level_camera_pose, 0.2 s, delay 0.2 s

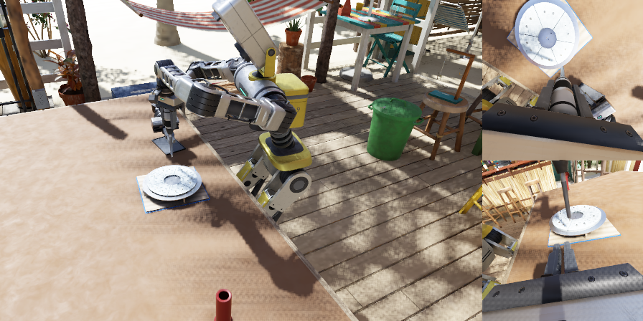R -261 785 1315, 39 33 -86, -91 -1 -41, 7. L -242 649 1205, 0 100 0, -81 0 58, 33. Base. Camera 873, 2 55 83, 100 -4 0
R435696579539533414409499459007 L440662551500600500419500558033 B500500500

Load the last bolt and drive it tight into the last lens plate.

R428692600531565431410498457009 L431665534500600500419500558023
